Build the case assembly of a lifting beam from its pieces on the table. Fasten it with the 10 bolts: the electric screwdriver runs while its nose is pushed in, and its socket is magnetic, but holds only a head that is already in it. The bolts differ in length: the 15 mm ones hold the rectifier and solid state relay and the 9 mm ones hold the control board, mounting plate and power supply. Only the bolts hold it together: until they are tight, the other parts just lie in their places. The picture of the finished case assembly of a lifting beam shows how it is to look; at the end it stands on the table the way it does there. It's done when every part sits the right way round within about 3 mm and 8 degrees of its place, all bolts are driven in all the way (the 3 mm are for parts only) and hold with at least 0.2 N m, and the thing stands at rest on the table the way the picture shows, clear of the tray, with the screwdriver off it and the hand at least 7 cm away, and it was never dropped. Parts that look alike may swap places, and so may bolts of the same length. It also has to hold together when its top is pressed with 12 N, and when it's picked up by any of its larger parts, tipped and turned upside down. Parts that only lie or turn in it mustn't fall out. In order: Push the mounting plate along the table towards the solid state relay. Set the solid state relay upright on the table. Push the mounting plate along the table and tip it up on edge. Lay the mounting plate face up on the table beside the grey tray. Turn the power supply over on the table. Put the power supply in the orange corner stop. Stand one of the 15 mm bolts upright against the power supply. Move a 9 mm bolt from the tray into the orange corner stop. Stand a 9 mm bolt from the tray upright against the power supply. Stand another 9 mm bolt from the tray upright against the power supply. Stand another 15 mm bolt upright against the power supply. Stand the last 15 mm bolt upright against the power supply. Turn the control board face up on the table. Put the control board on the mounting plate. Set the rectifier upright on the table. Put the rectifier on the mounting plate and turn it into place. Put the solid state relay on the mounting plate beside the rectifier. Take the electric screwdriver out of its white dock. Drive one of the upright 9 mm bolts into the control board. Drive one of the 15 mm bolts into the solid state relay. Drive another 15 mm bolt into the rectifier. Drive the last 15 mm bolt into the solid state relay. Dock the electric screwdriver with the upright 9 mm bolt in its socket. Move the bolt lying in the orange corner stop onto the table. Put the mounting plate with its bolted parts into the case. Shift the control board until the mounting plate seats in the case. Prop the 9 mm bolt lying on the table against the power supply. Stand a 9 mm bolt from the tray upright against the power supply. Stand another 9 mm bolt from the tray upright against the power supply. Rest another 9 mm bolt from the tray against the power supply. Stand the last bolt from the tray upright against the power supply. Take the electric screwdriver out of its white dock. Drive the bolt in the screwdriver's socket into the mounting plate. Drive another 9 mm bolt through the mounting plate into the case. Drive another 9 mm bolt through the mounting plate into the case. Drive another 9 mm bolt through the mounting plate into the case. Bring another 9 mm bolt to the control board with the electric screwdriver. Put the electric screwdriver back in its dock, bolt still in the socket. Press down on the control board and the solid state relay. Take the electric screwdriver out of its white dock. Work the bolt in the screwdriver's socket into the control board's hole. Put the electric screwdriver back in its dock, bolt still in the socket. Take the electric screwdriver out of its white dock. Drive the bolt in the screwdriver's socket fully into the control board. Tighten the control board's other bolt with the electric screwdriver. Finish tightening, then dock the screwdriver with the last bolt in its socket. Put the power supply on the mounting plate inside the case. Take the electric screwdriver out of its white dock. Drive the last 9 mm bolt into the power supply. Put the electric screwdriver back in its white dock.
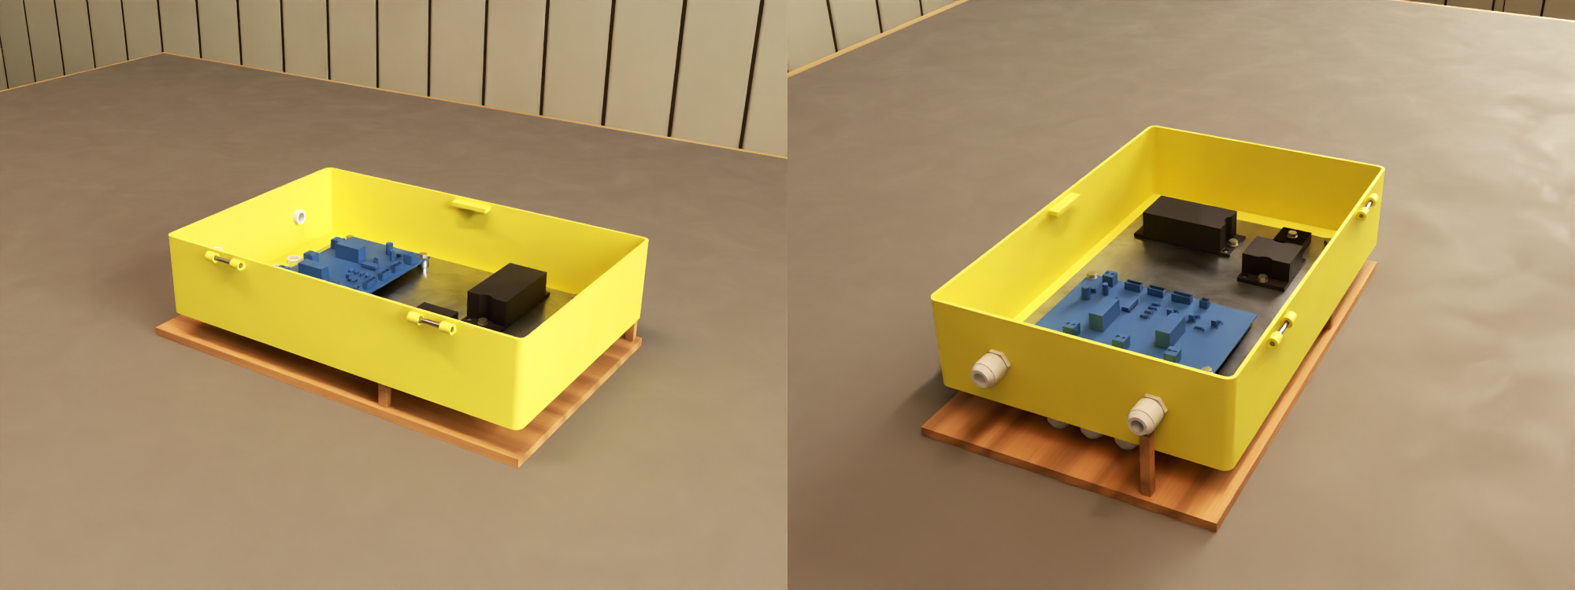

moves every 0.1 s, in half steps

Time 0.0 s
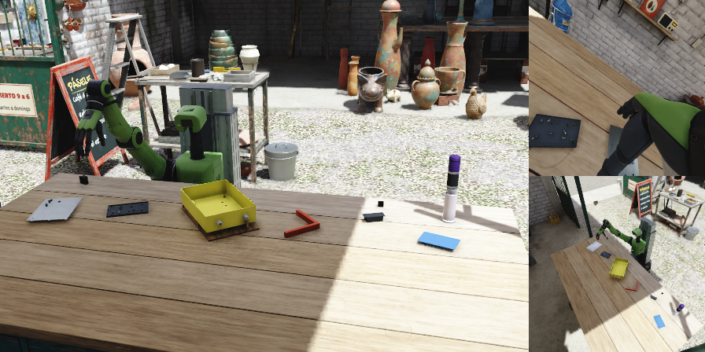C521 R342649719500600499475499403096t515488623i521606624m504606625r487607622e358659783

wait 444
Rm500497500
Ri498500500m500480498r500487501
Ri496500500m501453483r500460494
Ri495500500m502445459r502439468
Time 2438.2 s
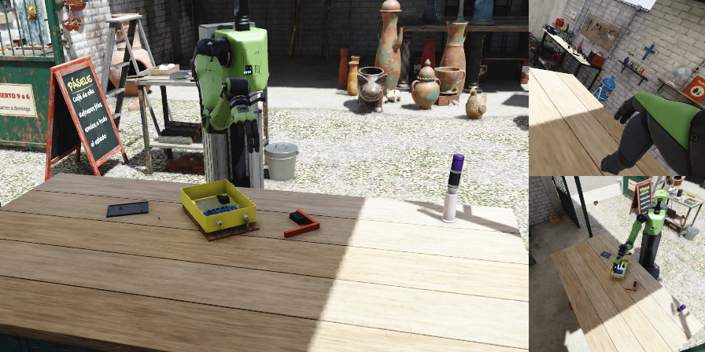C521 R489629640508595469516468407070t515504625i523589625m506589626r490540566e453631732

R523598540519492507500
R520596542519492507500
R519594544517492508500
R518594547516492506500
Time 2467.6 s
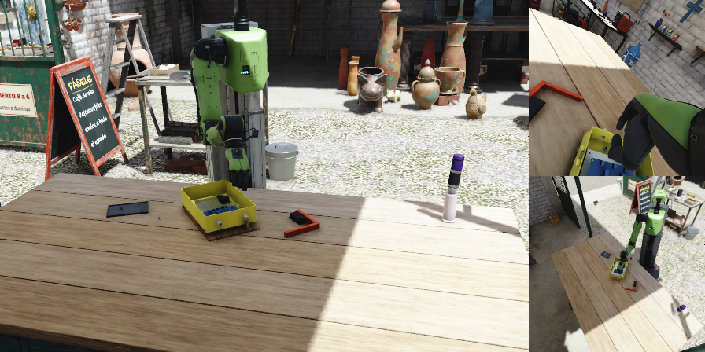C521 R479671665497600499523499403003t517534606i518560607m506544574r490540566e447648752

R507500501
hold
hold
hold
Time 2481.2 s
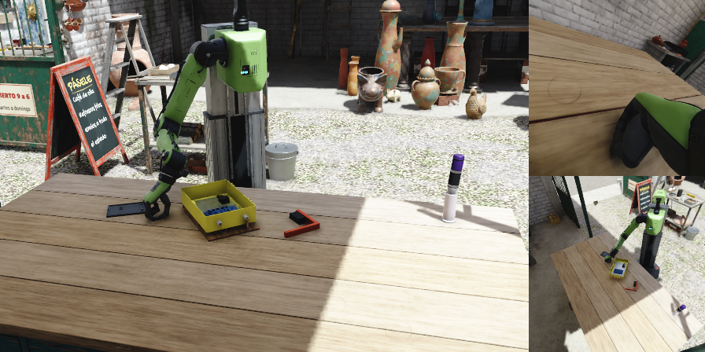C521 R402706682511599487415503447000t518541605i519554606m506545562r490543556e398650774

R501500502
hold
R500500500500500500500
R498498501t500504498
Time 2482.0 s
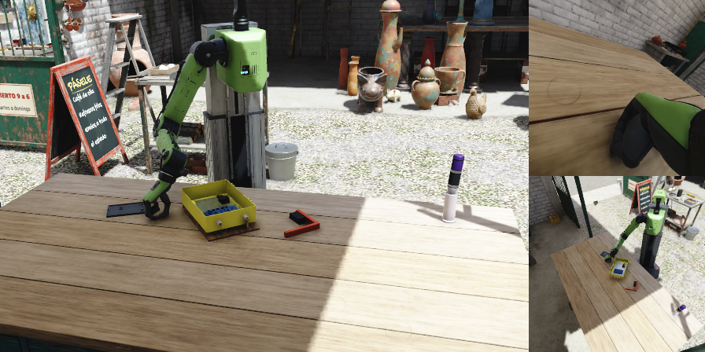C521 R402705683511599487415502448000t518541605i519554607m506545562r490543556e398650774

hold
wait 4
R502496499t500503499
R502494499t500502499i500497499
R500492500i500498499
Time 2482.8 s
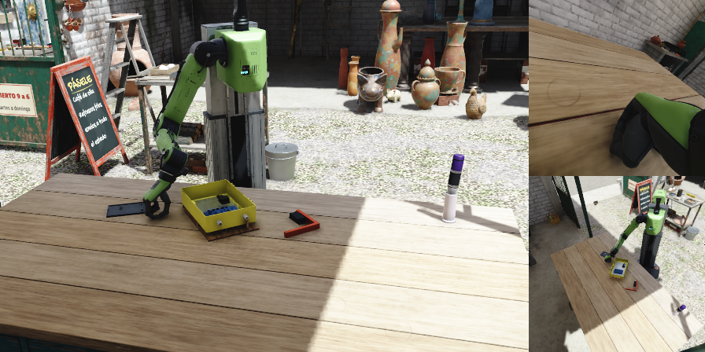C521 R402704682510599487415502448000t518541605i519554607m506545562r490543556e398649774

R500492500m500500501r500500501
R500494500500500500500r500499501
Rm500500502r500499502
Rt500501499
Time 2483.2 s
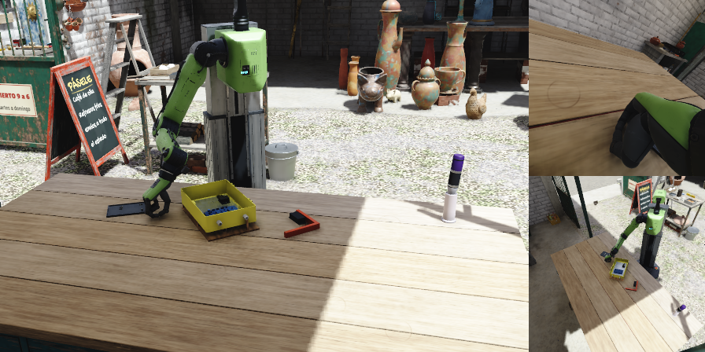C521 R402703682510599487415502448000t518541605i519554607m506545563r490543557e398649774

hold
Ri500499499m500499501
Rt500502499i500498499r500500501
Rm500500501
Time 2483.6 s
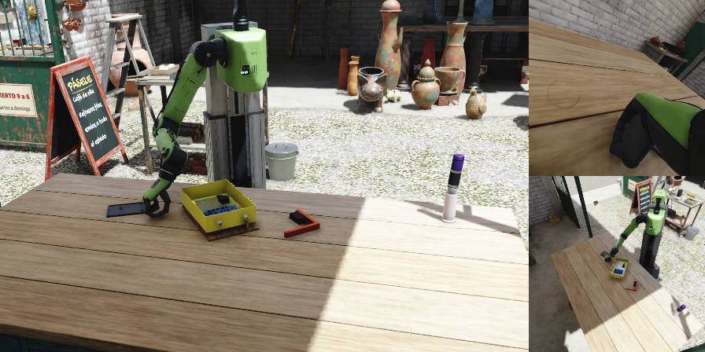C521 R402703682510599487415502448000t518540605i519554607m506544565r490542558e398649774

hold
hold
Rm500500501
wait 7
R501490502501500502500
R501480502499502503500
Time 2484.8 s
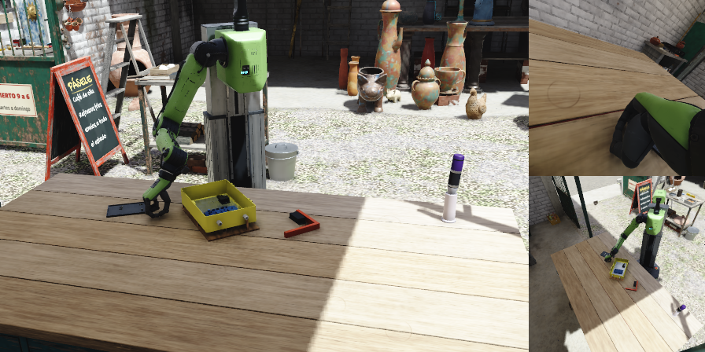C521 R402703682510599487415502448000t518540605i519554607m506544566r490542558e398649774

R498466501499504503500
R494454501498506505500
R486436498499510507500
R477426498500518509500
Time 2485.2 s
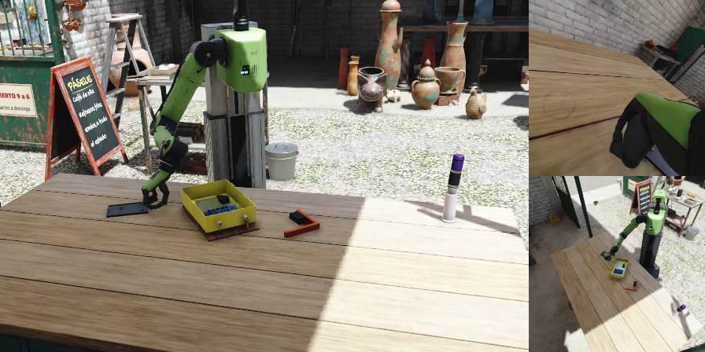C521 R401693683506599486412498452000t518540605i519554607m506544566r490542558e395647773

R465422497500526509500
R458428500499534507500
R450440502499538507500
R449452504500538504500
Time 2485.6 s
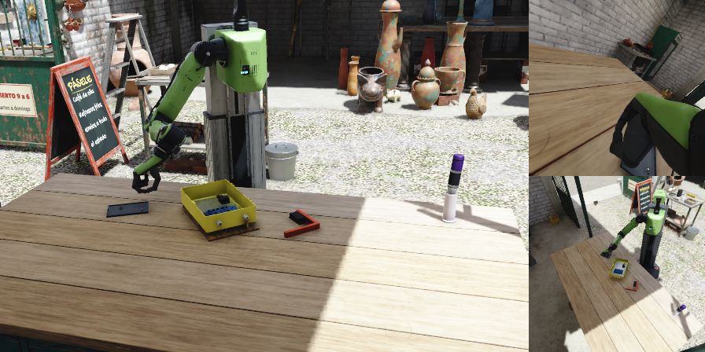C521 R392679682497599485404493473000t518540605i519554607m506544566r490542558e392642766

R449462509498538505500
R452468511498538505500
R453474513495536504500
R458478513495534504500
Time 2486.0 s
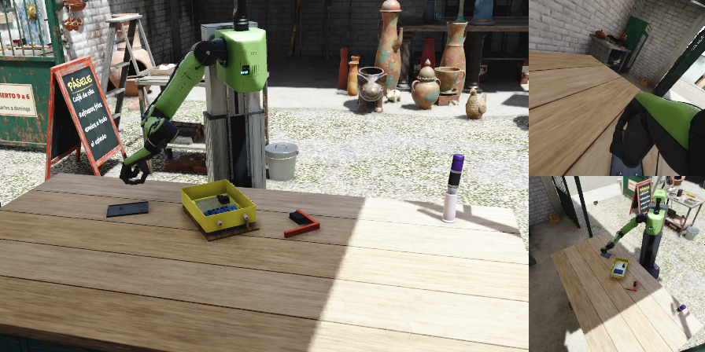C521 R382672684490598484400490499000t518540605i519554607m506544566r490542558e390638762

R463484515495532504500
R470488516495528504500
R476492516495522504500
R481494511497518504500
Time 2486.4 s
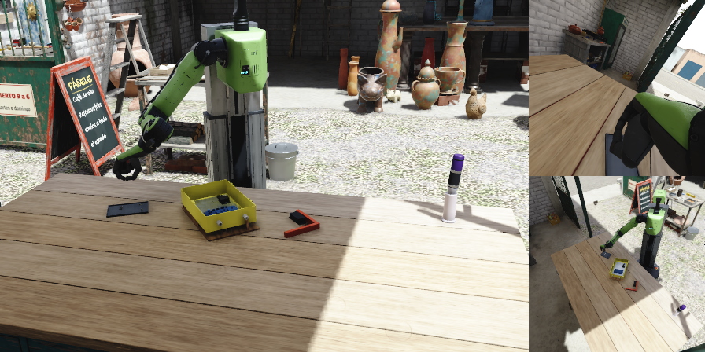C521 R375669686484597483403488519000t518540605i519554607m506544566r490542558e388635761

R490496507t500502500
hold
hold
hold
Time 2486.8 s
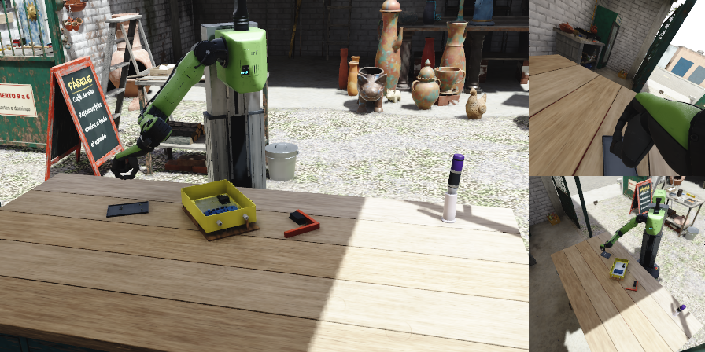C521 R374669687483597484404487524000t518541606i519554607m506544566r490542558e388635761

hold
hold
R502500499 B500500505
R511498495499498498500 B500500515
R525496488497494495500 B500500526
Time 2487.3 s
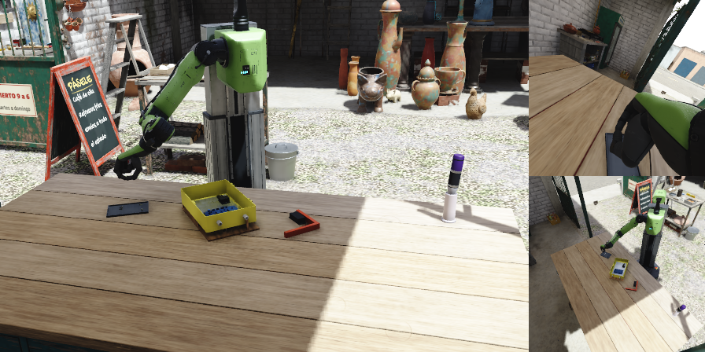C521 R379669684485597483403488520000t518541606i519554607m506544566r490542558e390635759

R536496483497490493500 B500500537
R540496481498488492500 B500500546
R541496483498488492500 B500500556
R540496486498488492500 B500500563
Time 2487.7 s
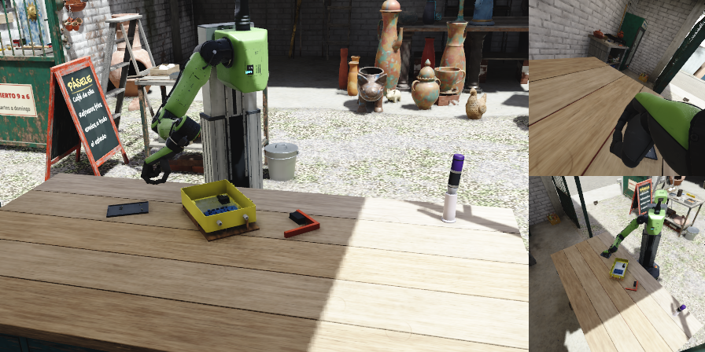C521 R409668670495598479400494499000t518541606i519554607m506544566r490542558e403637748

R537496489499490494500 B500500570
R532496494499492494500 B500500576
R529498495500492496500 B500500580
R525498497500492496500 B500500583
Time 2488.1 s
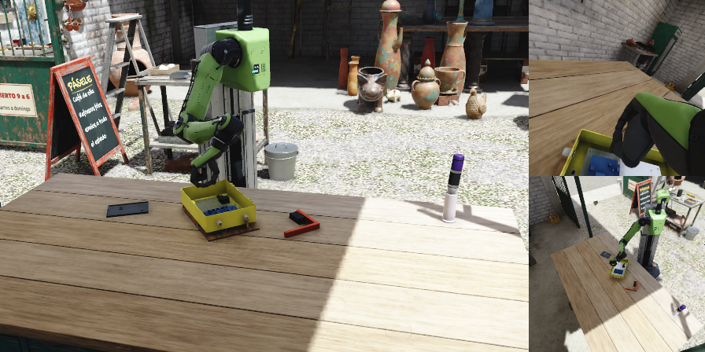C521 R453668661505598479404498471000t518541606i519554607m506544566r490542558e426638736

R519498498 B500500584
R512500501501498497500 B500500584
R505500502t501502499 B500500582
R498500501 B500500579
